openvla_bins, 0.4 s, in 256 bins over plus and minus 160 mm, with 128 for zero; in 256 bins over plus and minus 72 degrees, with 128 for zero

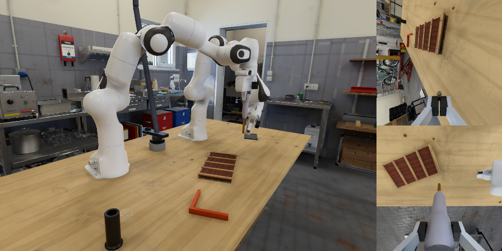R 300 -145 1136, -1 97 23, 59 -18 79, 34. L 372 27 1348, -39 74 -55, 0 60 80, 2. Camera 464, 2 -97 -23

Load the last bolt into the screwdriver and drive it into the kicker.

128 128 128 128 128 128 78 110 137 87 133 91 169 1
